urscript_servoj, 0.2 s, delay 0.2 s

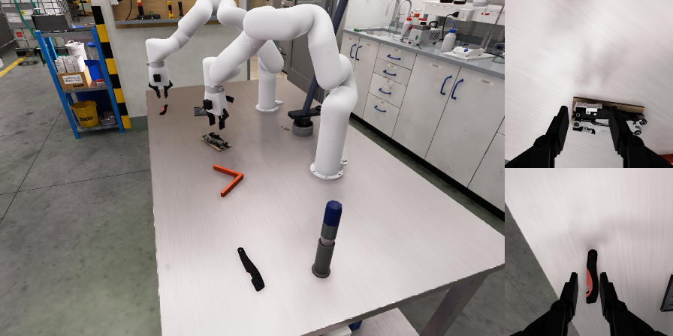R joints 0 35 -24 98 17 52 -107, 611 -535 79, 0 0 -100, -97 25 0, 30. L joints 47 23 3 114 -1 43 82, 399 -77 76, -1 -1 -100, -53 85 0, 54. Camera 621 1123 645, -26 -79 -56, -95 31 0
servoj([-0.0040, 0.6056, -0.4183, 1.7025, 0.2963, 0.8993, -1.8676]) # right
rq_move(170) # right
servoj([0.8180, 0.3954, 0.0572, 1.9876, -0.0101, 0.7559, 1.4389]) # left
rq_move(99) # left

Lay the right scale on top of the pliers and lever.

servoj([0.0066, 0.6619, -0.4172, 1.7348, 0.3442, 0.8211, -1.8959]) # right
